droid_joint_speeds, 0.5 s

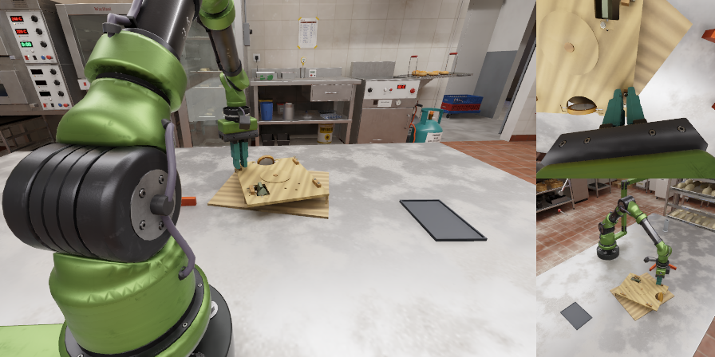R joints 13 39 8 88 -23 62 -46, 479 -62 58, 0 0 -100, -45 89 0, 11. Camera -174 -122 314, 90 -2 -43, -3 -100 -1

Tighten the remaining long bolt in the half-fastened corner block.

[0.08, 0.00, 0.11, 0.00, -0.09, 0.01, -0.47, 0.88]
